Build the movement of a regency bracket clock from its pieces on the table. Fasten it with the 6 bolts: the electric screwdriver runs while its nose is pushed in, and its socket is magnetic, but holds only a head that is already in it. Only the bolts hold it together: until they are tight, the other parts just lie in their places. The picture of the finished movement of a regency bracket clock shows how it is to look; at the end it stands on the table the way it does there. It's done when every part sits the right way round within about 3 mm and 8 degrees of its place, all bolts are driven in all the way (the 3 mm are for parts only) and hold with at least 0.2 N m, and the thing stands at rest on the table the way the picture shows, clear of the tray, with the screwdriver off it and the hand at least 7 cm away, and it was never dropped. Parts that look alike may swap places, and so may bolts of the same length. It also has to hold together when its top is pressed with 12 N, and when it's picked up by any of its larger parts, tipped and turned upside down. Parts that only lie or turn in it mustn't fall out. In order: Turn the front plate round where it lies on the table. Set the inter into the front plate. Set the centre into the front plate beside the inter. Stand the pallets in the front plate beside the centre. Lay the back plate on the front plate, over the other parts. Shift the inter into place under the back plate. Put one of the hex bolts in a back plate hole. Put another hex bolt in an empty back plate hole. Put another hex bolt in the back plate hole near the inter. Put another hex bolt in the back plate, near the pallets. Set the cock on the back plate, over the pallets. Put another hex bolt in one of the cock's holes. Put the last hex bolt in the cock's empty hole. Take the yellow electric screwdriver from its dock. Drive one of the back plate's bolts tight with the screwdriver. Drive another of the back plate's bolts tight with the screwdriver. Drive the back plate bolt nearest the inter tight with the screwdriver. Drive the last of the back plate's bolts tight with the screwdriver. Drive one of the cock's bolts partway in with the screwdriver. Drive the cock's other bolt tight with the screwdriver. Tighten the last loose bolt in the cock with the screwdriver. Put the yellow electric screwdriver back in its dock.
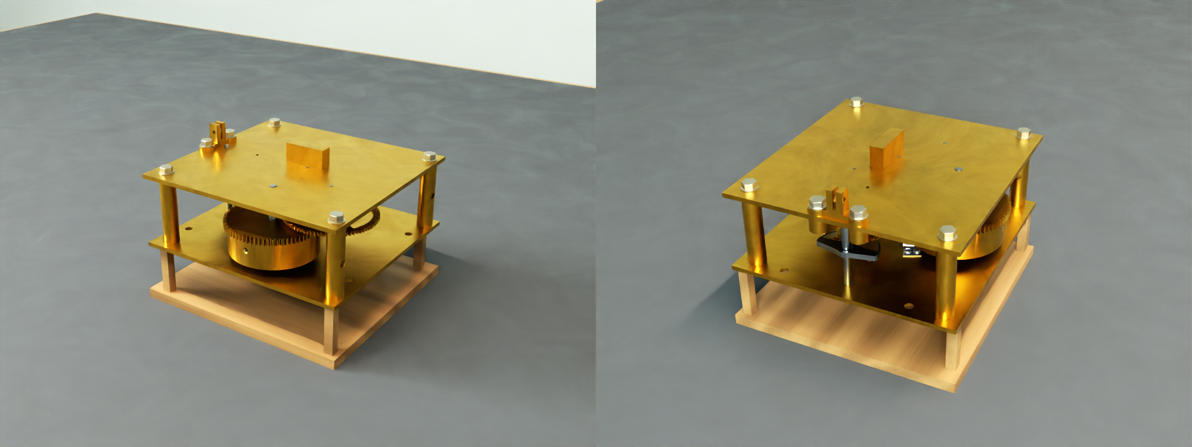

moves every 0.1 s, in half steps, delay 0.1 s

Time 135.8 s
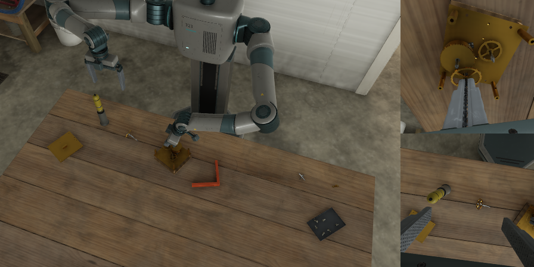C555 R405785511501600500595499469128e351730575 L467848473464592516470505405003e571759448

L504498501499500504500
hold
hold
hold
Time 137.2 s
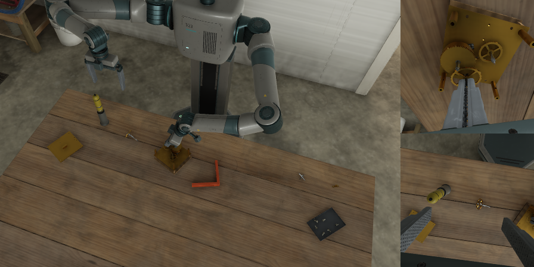C555 R405785511501600500595499469128e351730575 L467848473460590516470504405003e574760449

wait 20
L504500501500500502500
L504498501499502506500
L506498501500502510500
L506498501500502512500
L506498501500502512500
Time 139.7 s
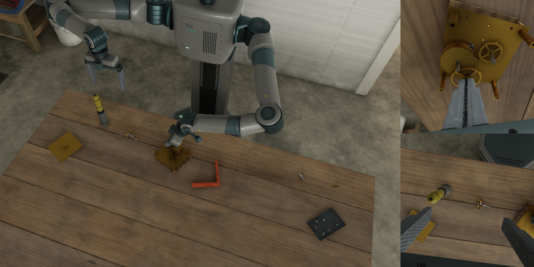C555 R405785511501600500595499469128e351730575 L468848473458589516469503405003e576761449

L506498501500502510500
L506498501500502510500
L506498501500500510500
L506496501500500512500
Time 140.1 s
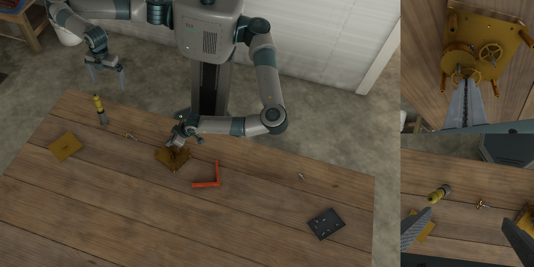C555 R405785511501600500595499469128e351730575 L468848473452586517468501405003e581763450

L506496501498502513500
hold
hold
hold
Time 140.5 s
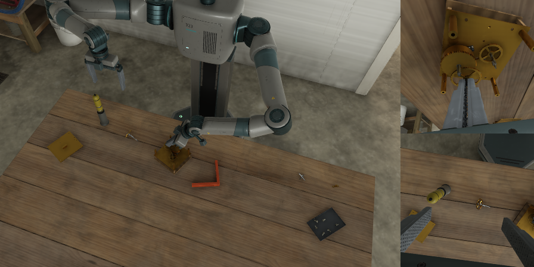C555 R405785511501600500595499469128e351730575 L469848473447583517467499406003e585765451

hold
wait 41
L500500502495498495500
L499500504491494487500
L497500505486492482500
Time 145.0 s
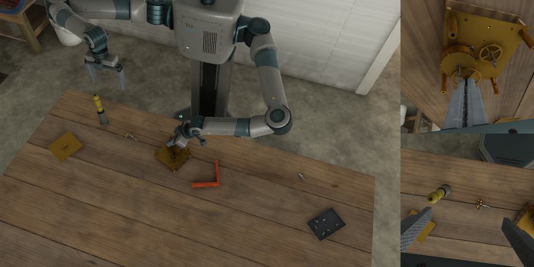C555 R405785511501600500595499469128e351730575 L469848473447583517467499406003e585765451

L497500505486492482500
L497498505489496488500
hold
hold
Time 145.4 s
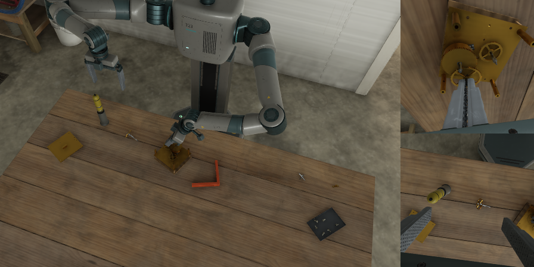C555 R405785511501600500595499469128e351730575 L468848474454589509471495404003e578763450

L502498502500500500500
hold
hold
hold
hold
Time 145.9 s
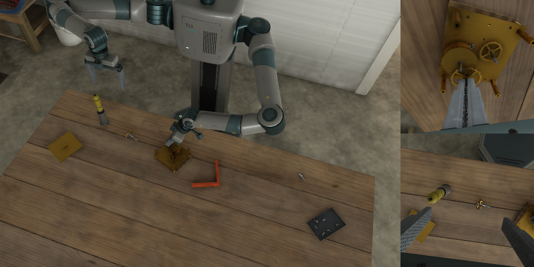C555 R405785511501600500595499469128e351730575 L468848474455589509471495404003e577763449

hold
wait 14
L502498502500500500515
L502498502500500500509
hold
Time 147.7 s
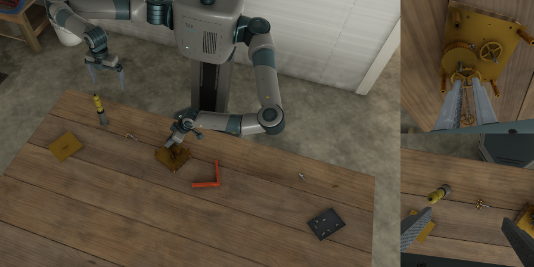C555 R405785511501600500595499469128e351730575 L468848474455589509471495404016e577763449

hold
L502490500
L502474500e499478496
L502460500
L502454502
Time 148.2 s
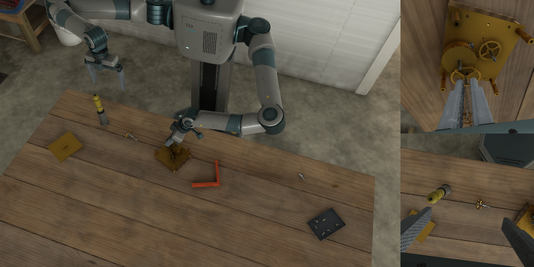C555 R405785511501600500595499469128e351730575 L468846474455589509471495404012e577762449

L501464504
L500476502
hold
hold
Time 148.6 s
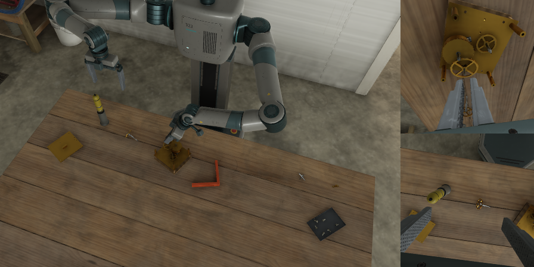C555 R405785511501600500595499469128e351730575 L468841474456589508471495404012e577758449

hold
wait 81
R504502499500504500460 L510496500
R505514495500518498460 L530488496499500496500
R506534491501534496460 L558478493498500492500
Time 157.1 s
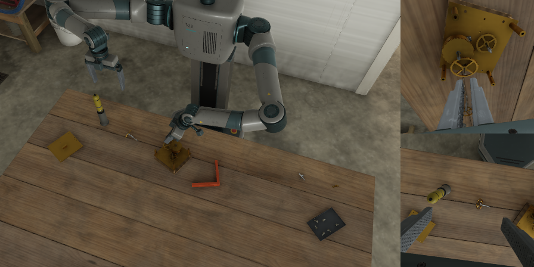C555 R405785511501600500595499468110e351730575 L468841474456589509471495404012e578757449

R507558484503556493460 L589464489497500486500
R508578480505574493460 L613452486497500482500e575434506
R506590478507584493468 L629444485496500480500
R506596478506588491500 L635440484496500480500
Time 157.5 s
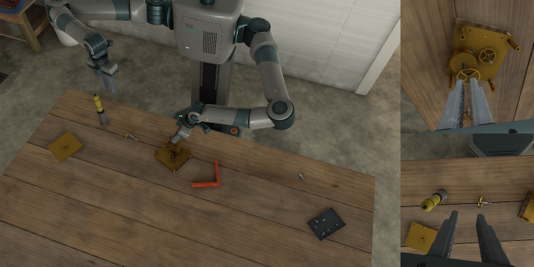C555 R406792509504600501584497446030e351733574 L479836472461592507471495404012e586752449

R508600480508590490500 L639442483496500478500
R512602477509592492500 L639440481496500478500
R511604475511592492500 L638438477496500478500
R509606474511590494500 L640438475498500480500e600438542
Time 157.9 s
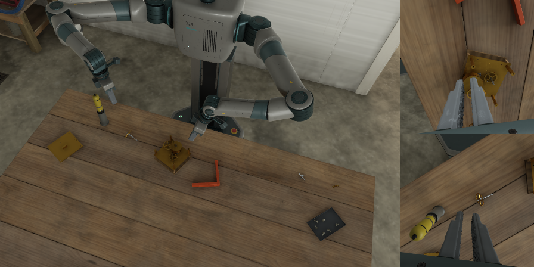C555 R407808505510599503548498412016e351738572 L500827469471595505470496405012e601740452

R509604474513590493500 L639438473498500480500
R509602476515588493500e506542470 L637438473498500480500
R512598477515588493500 L633436474496500478500e588456554
R512592479515582495500 L632436476496500478500
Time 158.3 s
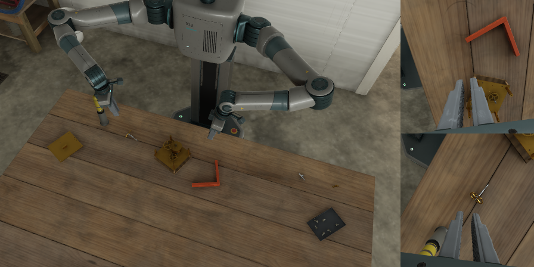C555 R408826500516599504500505400016e352746568 L522818465481598503470497405012e618731459

R511580484513574495500 L630432478496500478500
R510572490514564497500 L629436483498500478500
R509560494510550498500 L622438486498500480500e568474556
R512552498508536498500 L610444489498502482500
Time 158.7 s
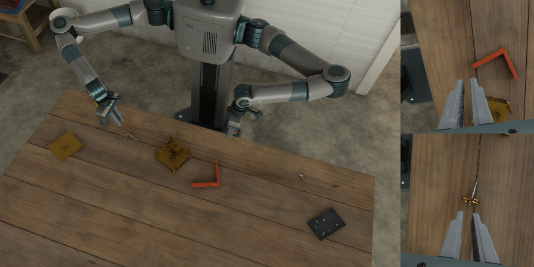C555 R409840497520598505459514410016e353751564 L543808461491600501470498405012e632726469

R511558502504522499500 L591456488497500486500
R511564506 L567468491
R511560506 L542480494499500494500
R511546504
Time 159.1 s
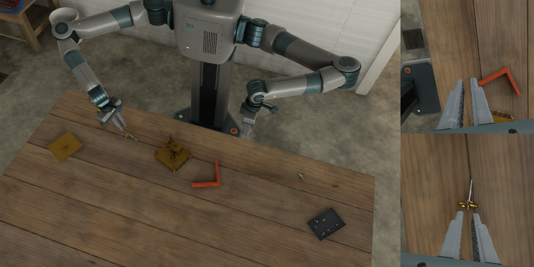C555 R411849497522597506445517419016e354756562 L558800459499600500470499405012e642724478

R509528502
hold
hold
hold
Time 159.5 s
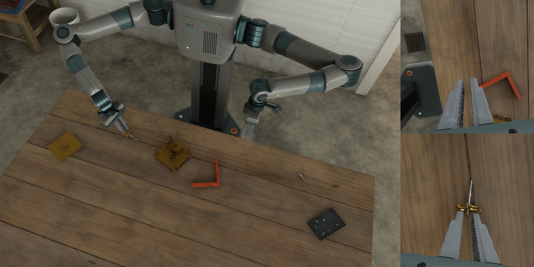C555 R412855498522597506444517419016e355759560 L561799458500600500470500405012e643724479

hold
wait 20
R500500502
R501506504
R503514506500502498500
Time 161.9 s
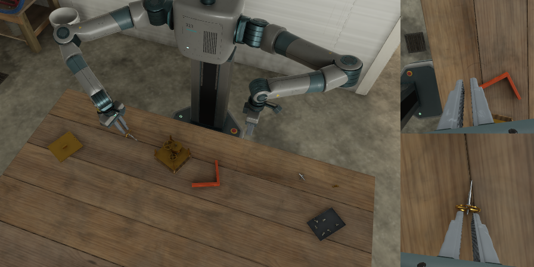C555 R412856498522597505444517419016e355759560 L561799458500600500470500405012e643724479

R505522505
R507524503
hold
R504508501
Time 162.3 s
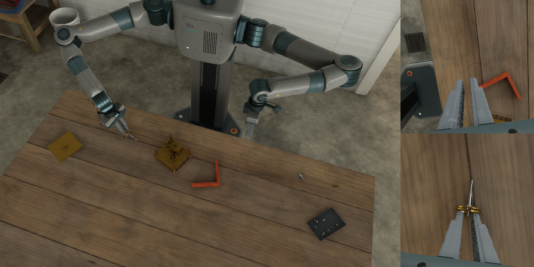C555 R413859498523597505444517419016e355761561 L561799458500600500470500405012e643724479

R502502502
hold
R500498502500500500484
R500498502
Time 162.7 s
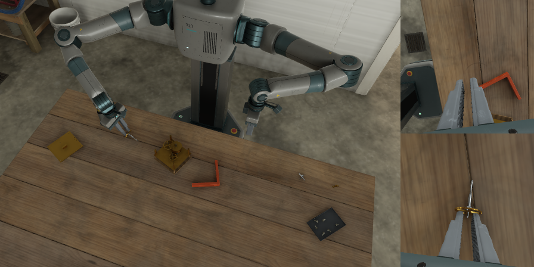C555 R413860498523597505444517419016e355761560 L561799458500600500470500405012e643724479

hold
hold
hold
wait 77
R500500502500500500516
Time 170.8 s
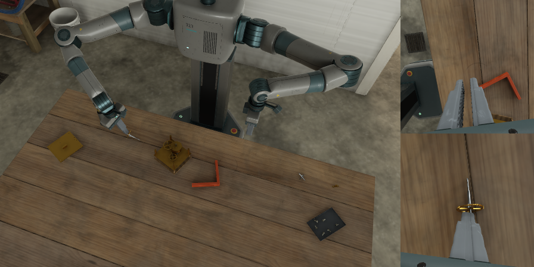C555 R413860498523597505444518419000e355761560 L561799458500600500470500405012e643724479

hold
hold
hold
hold
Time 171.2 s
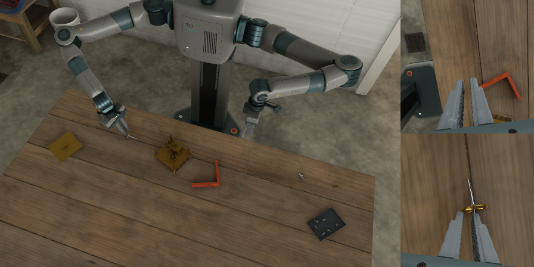C555 R413859498523597505444518419016e355761560 L561799458500600500470500405012e643724479

R500500502500494500500
R498500500498486502500
R497498496498478502500
R497496494498472502500
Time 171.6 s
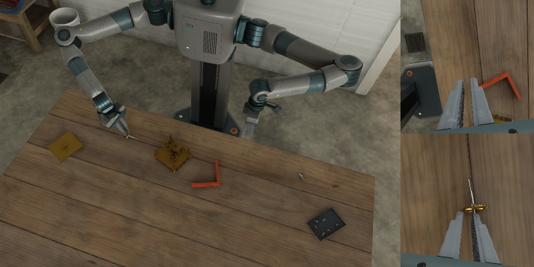C555 R413859498522597506447517417016e355761560 L561799458500600500470500405012e643724479

R499494494500472502500
R499494496500476502500
R500494498500484500500
R500496500500490500500
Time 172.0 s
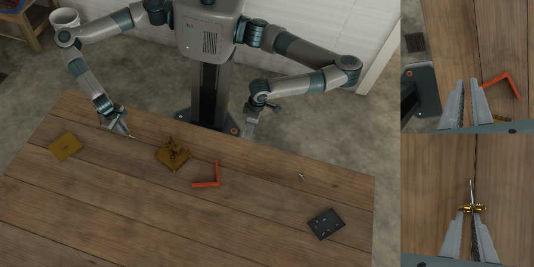C555 R413859497520598509459517410016e356761557 L561799458500600500470500405012e643724479

hold
hold
hold
hold
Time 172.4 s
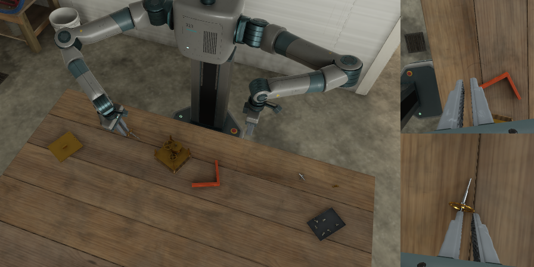C555 R413859497520597509462517409016e356761556 L561799458500600500470500405012e643724479

hold
hold
hold
hold
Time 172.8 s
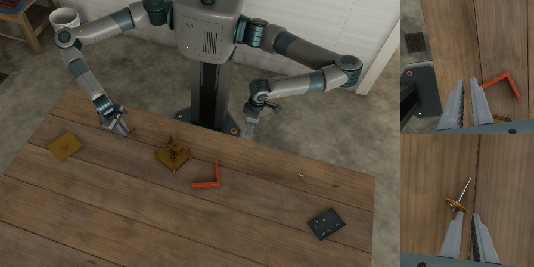C555 R413859497520597509462517409016e356761556 L561799458500600500470500405012e643724479

hold
hold
hold
hold
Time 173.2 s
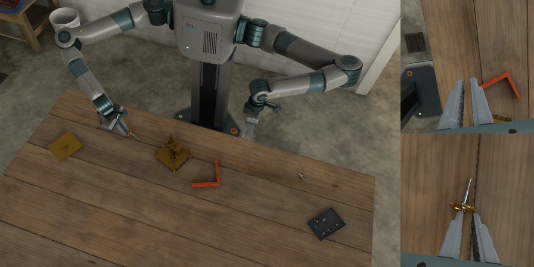C555 R413859497520597509462517409016e356761556 L561799458500600500470500405012e643724479

hold
hold
hold
hold
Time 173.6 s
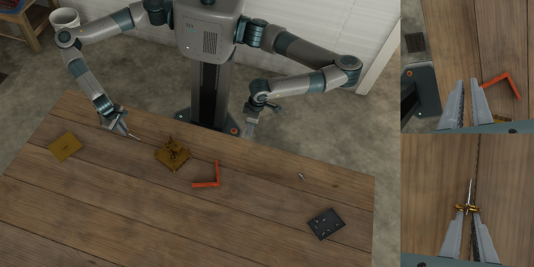C555 R413859497520597509462517409016e356761556 L561799458500600500470500405012e643724479

hold
hold
hold
hold
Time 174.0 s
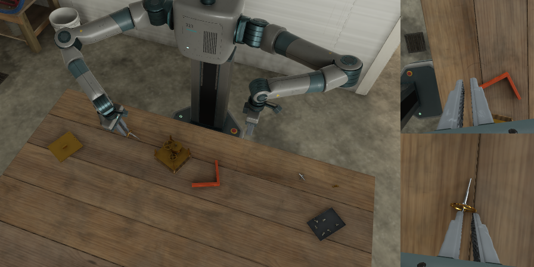C555 R413859497520597509462517409016e356761556 L561799458500600500470500405012e643724479

hold
hold
hold
hold
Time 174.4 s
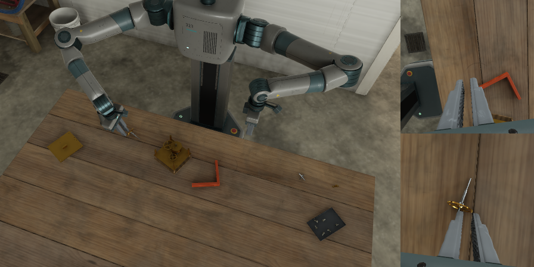C555 R413859497520597509462517409016e356761556 L561799458500600500470500405012e643724479

hold
hold
hold
hold
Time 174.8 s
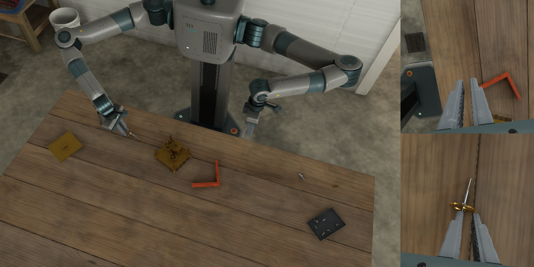C555 R413859497520597509462517409016e356761556 L561799458500600500470500405012e643724479

hold
hold
hold
hold
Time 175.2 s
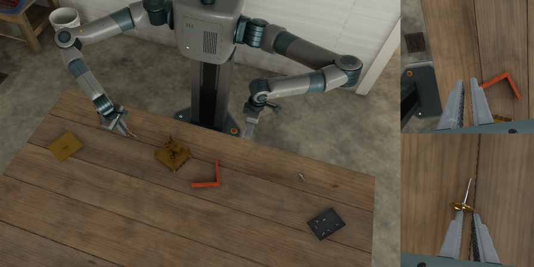C555 R413859497520597509462517409016e356761556 L561799458500600500470500405012e643724479

hold
hold
hold
hold
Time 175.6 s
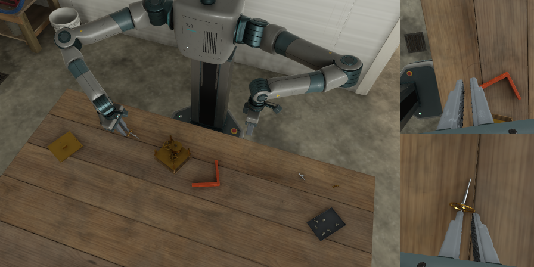C555 R413859497520597509462517409016e356761556 L561799458500600500470500405012e643724479

hold
hold
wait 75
R501498504504506499500
R501498506511514496500
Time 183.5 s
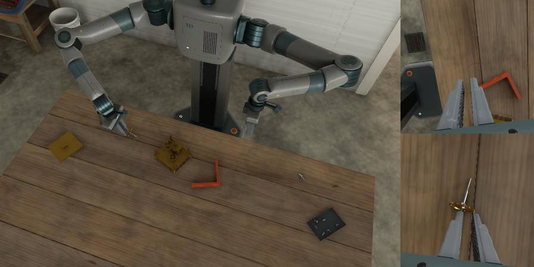C555 R413859497520597509462517409016e356761556 L561799458500600500470500405012e643724479

R502498510521522492500
R504496511526526487500
R505496513528528486500
R505496515528528486500
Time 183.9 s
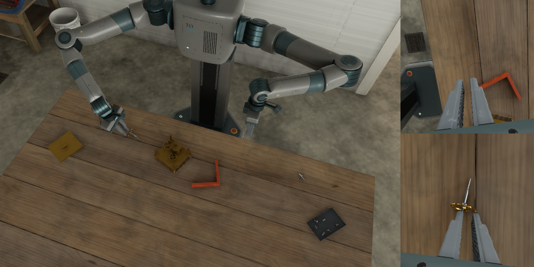C555 R413859498525596516454526415016e357762555 L561799458500600500470500405012e643724479

R505496515526526489500e507506484
R505498513522522489500
R504498509515516493500
hold
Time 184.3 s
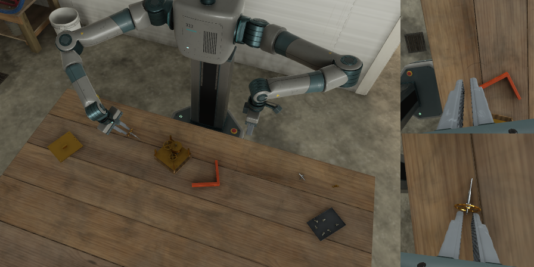C555 R414858500534591525445541427016e358763553 L561799458500600500470500405012e643724479

R501498504
hold
hold
hold
hold
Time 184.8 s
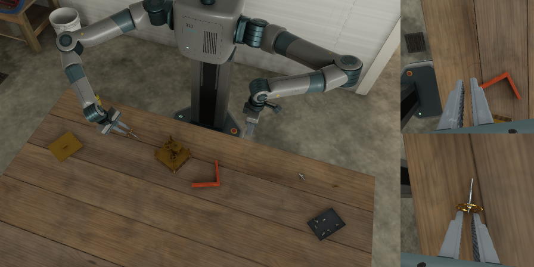C555 R414858500537589527443544431016e358763553 L561799458500600500470500405012e643724479

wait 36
R502502502
R507506503
R509512504
R509516504
R507514505
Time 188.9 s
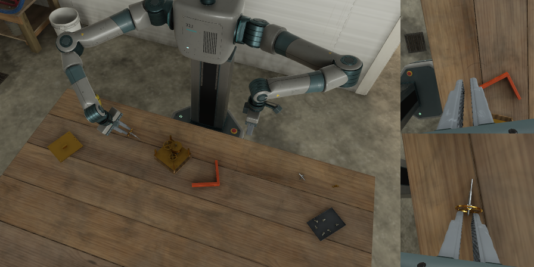C555 R415860500537589527443544431016e358764553 L561799458500600500470500405012e643724479

hold
hold
hold
R500498502500500500484
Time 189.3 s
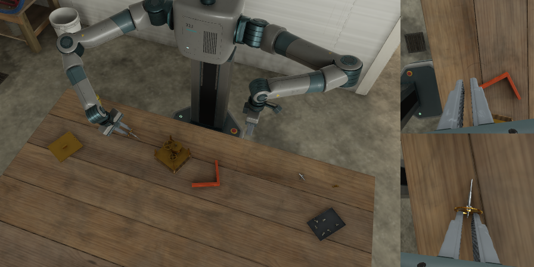C555 R415861501537589527443544431016e359765553 L561799458500600500470500405012e643724479

hold
hold
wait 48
R500492502
R500486502
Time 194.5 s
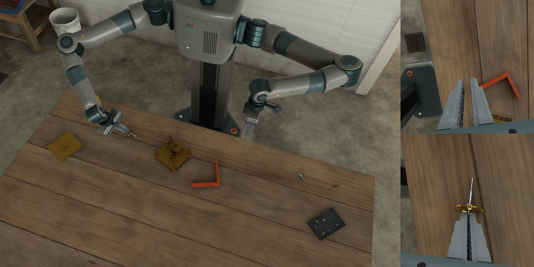C555 R415861501537589527443545431002e359765552 L561799458500600500470500405012e643724479

R501480504
R501480504
hold
hold
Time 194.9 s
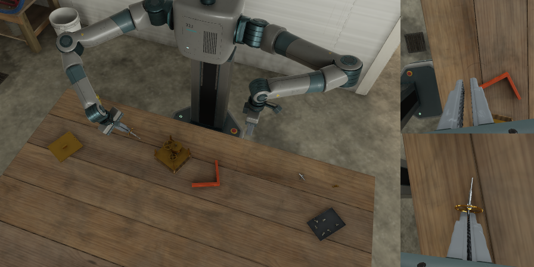C555 R415859501537589527443544431002e358764553 L561799458500600500470500405012e643724479

hold
hold
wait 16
R500498500500498500500
R499498496494488499500
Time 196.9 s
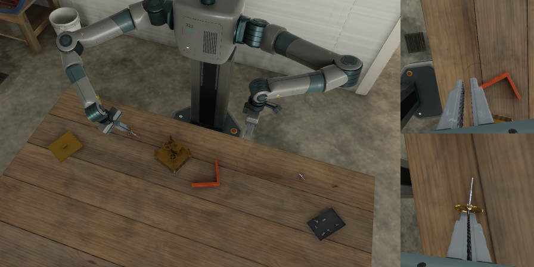C555 R415858501537589527443544431002e358763553 L561799458500600500470500405012e643724479

R500496492487474498500
R500494482479454498500
R500490471471434498500
R501490461467420498500e515490462
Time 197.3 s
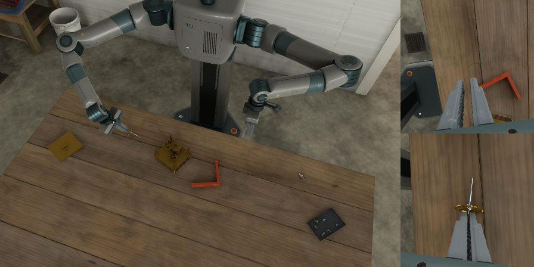C555 R415858499534591526455540420002e358763552 L561799458500600500470500405012e643724479

R500490459465412499500
R499492462469414500500
R497496466474418501500 L500500502
R499498472478428502500
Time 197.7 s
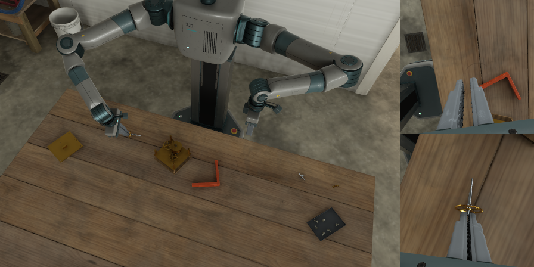C555 R415857492523595522498524403002e360762547 L561799458500600500470500405012e643724479

R500500480482440502500
R500506488488456500500
R501510494492470500500
R500518498496484501500
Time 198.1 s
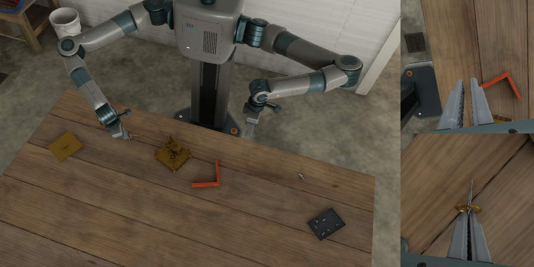C555 R415857489515597520529515406002e362762543 L561799458500600500470500405012e643724479

R500524502
R498520502
R501512504
hold
